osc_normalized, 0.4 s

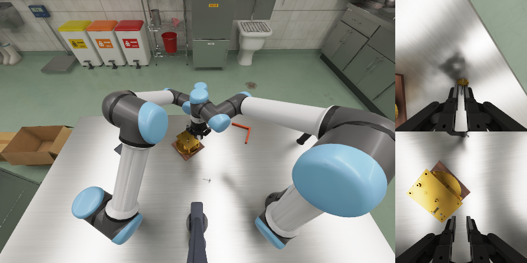R 397 -15 165, 1 0 -100, -11 -99 0, 20. L 613 -46 32, -4 -6 -100, 77 -63 1, 10. Camera -86 -1 856, 60 -1 -80, -2 -100 0

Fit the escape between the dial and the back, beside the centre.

[0.000, 0.000, 0.000, 0.000, 0.000, 0.000, 0.52, 0.000, 0.000, 0.000, 0.000, 0.000, 0.000, 1.00]
